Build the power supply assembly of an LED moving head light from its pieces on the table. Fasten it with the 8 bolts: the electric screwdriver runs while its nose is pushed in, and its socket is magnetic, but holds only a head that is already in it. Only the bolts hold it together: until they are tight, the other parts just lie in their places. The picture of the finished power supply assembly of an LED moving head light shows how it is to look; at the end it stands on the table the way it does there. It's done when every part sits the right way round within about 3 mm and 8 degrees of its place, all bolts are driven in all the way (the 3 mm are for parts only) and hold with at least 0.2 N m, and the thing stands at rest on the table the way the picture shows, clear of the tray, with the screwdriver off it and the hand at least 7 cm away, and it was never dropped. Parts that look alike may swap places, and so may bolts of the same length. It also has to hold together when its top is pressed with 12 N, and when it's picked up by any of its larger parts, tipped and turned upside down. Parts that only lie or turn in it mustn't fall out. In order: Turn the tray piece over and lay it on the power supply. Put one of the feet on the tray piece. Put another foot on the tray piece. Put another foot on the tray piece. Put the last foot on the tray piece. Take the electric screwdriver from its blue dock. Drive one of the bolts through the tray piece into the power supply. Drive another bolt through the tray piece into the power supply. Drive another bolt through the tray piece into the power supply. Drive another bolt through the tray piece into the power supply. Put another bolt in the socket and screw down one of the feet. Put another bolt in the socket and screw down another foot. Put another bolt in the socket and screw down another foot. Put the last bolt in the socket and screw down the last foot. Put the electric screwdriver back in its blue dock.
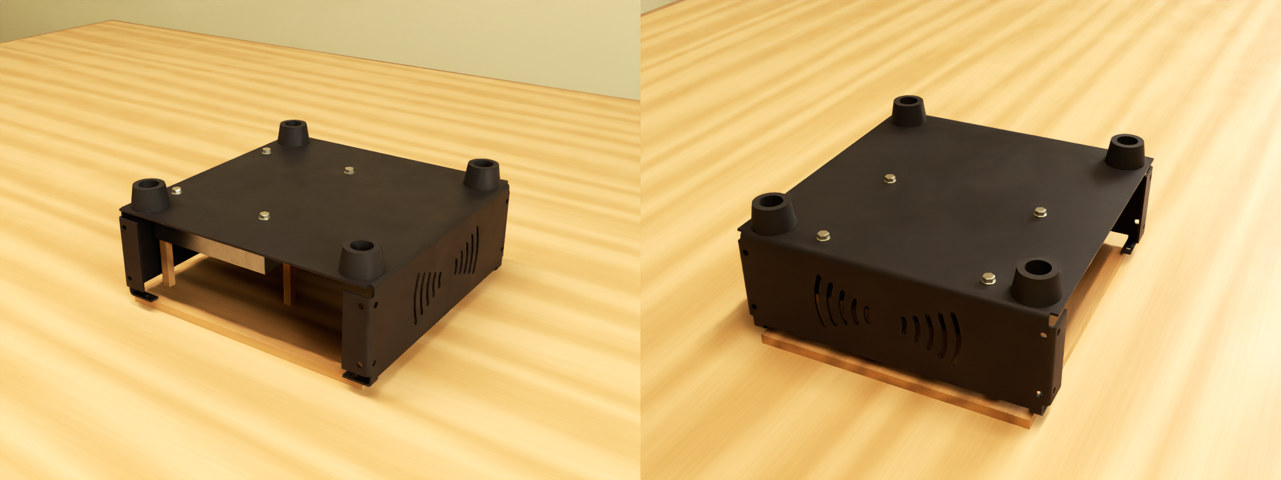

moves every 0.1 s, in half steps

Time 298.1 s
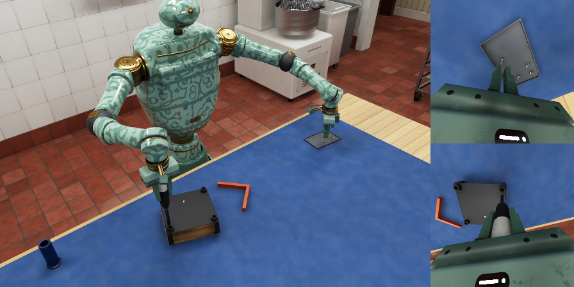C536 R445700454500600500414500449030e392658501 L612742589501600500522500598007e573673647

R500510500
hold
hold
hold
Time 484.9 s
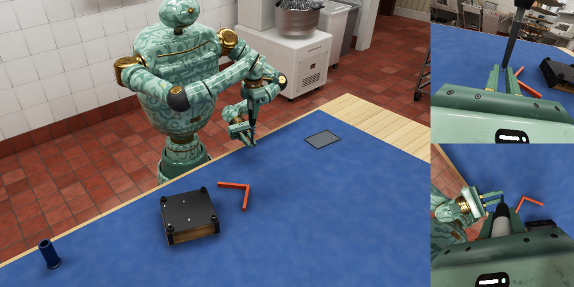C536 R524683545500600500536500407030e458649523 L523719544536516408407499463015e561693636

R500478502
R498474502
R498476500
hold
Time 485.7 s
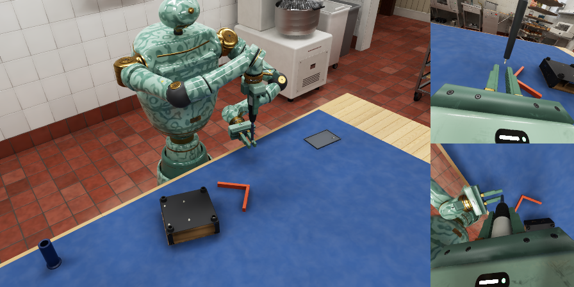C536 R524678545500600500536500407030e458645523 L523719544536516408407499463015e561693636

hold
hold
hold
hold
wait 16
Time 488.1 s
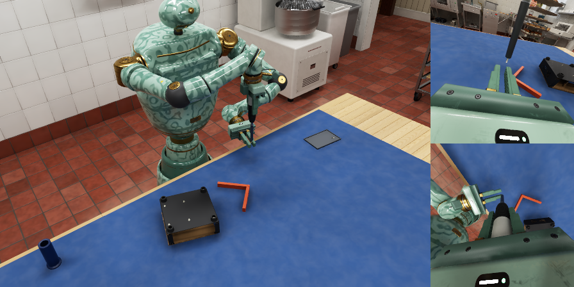C536 R523678544501600500536500407030e457645522 L523719545536516408407499464011e561693636

R459498474500510500500 L518500536503500506500
R442496462500514500500 L542504545509498513500e531464548
R427498450500520500500 L568510545514496522500
R416500443500526500500 L586516543519494530500
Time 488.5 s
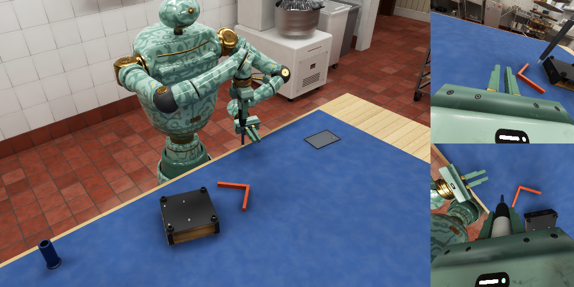C536 R512678536501600500526500403030e446644513 L531720553535524410408492462011e567686646

R410500440500530502500 L594520542522492537500
R408500440502532502500 L596520544526488539500
R408500438502534502500 L598520544528484541500
R408500438500536502500 L596520544532482544500e516420554
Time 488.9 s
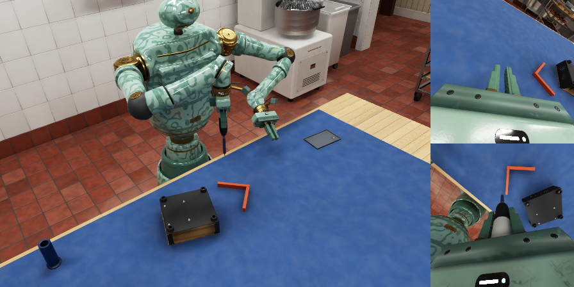C536 R493679523501600500503500400030e425643503 L552724562532550419416475452011e573670662

R410498440500538502500 L596520544534480544500
R410496440500540502500 L596518546534476544500
R410496438500540500500 L593516548536472542500
R410498438500538500500 L593516548538470540500
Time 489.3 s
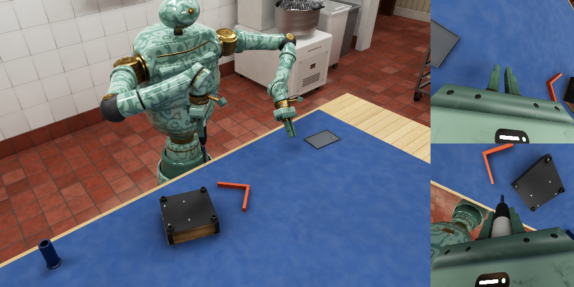C536 R476679512501600500478500402030e404642499 L570728571525573436433465434011e574657670

R408500436500536502500 L591516548538468538500
R410502438500534502500 L593516548539466534500
R410500438500534502500 L593516550539468532500
R410500440500530500500 L593514548537468528500
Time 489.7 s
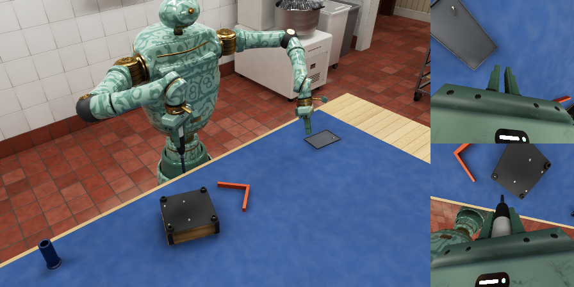C536 R455680497501600500451500413030e385642501 L593732582513593467464473411011e576652666

R412504440500526500500 L594512546536470522500e510492443
R423512448500520502500 L590514546534472518500
R440520459500514502500 L590516546531476515500
R460524476500508500500 L578524542525480511500
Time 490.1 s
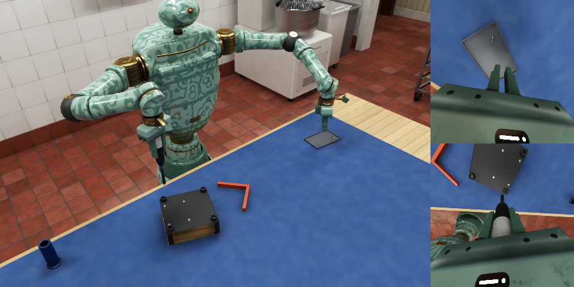C536 R439683486500600500439500421030e371645506 L613735591502600491486491401011e577652654

R483522490498504500500 L559530532517488506500
R496514500 L536532522512494503500
L515528510
L504520502
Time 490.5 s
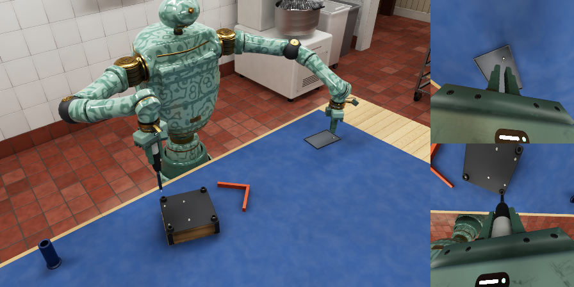C536 R437686484500600499437500422030e369646507 L622741595498600499492499400011e577657645

hold
L498502502500500498500
hold
hold
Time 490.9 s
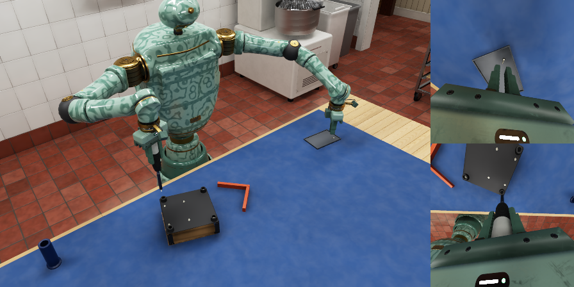C536 R437686484500600499437500422030e369646507 L622742595499600499492499400011e577658645

hold
hold
hold
hold
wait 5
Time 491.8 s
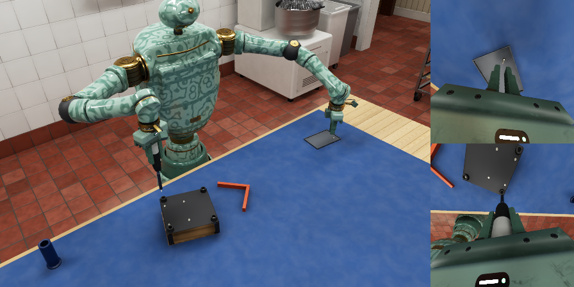C536 R437686484500600499437500422030e369646507 L622742596499600499492499400011e577658645

hold
hold
hold
hold
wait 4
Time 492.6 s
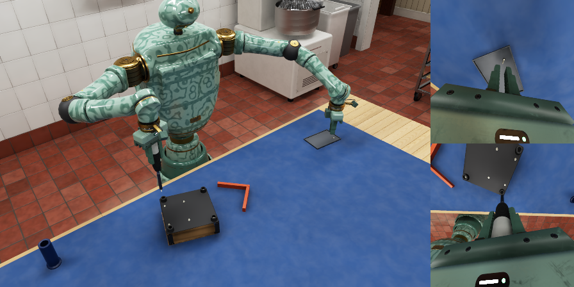C536 R437686484500600499437500422030e369646507 L622742596499600499492499400011e577658645

hold
hold
hold
hold
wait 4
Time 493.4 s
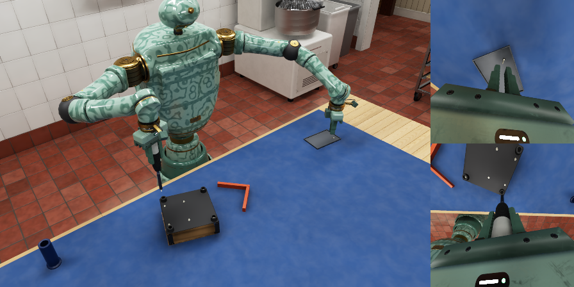C536 R437686484500600499437500422030e369646507 L622742596499600499492499400011e577658645

hold
hold
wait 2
R500502500 L500502500
R500504500 L500506500
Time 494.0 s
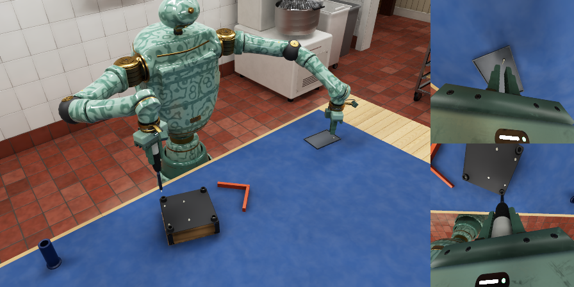C536 R437687484500600499437500422030e369647507 L622742595499600499492499400011e577658645

R500510500 L500512500
R500516500 L498520500
R500524502 L498528502
R502530500 L500530502
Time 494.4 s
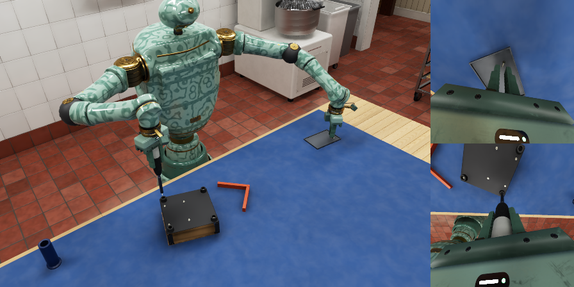C536 R437691484500600499437500422030e369648507 L622747596499600499492499400011e576661643

R502528500 L500524502
R502520500 L500516500
R500512502
R500508502 L500502500500500500489
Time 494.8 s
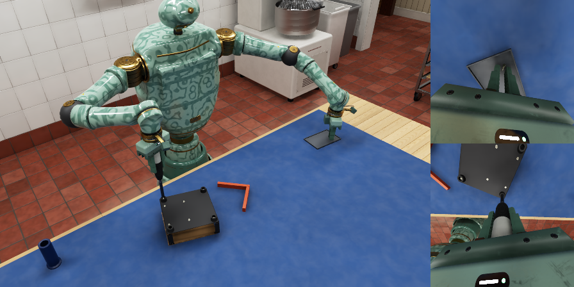C536 R437696484500600499437500422030e369651507 L622750595499600499492499400011e575663641

R500504504
R500502504
hold
R500502502
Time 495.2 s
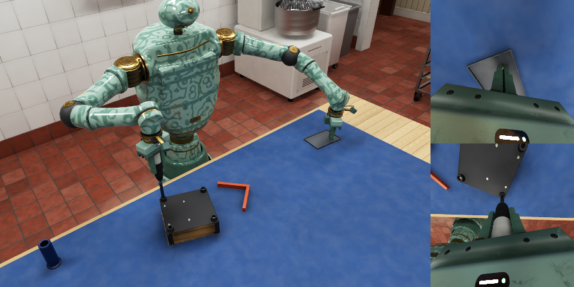C536 R437697484500600499437500422030e369651507 L622750595499600499492499400002e575663641

R500502502
R500502500
R500500500
hold
hold
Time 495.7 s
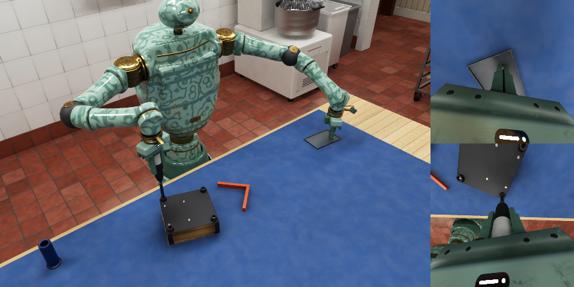C536 R437698484501600499437500422030e369651507 L622750595499600499492499400002e575663641

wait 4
R500502502
R500506502
R500508502
hold
R498504500
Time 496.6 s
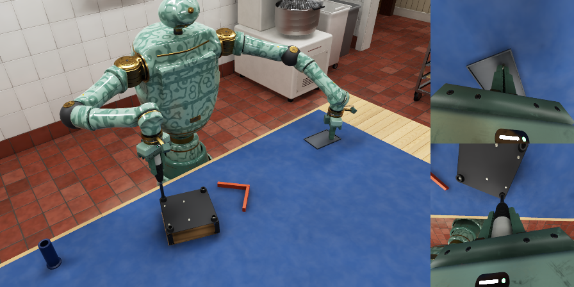C536 R437698484501600499437499422030e369652507 L622750595499600499492499400002e575663641

R498504500
R500506500
hold
hold
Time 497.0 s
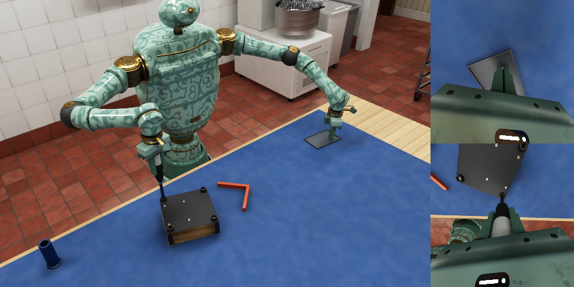C536 R437698484501600499437500422030e369652507 L622750595499600499492499400002e575663641

hold
R500506502
hold
hold
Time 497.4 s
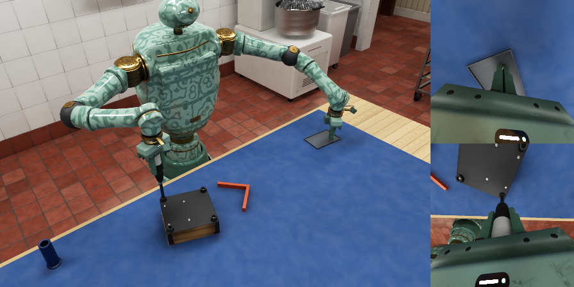C536 R437698484500600499437499422030e369652507 L622750595499600499492499400002e575663641

R500506500502500500500
hold
hold
hold
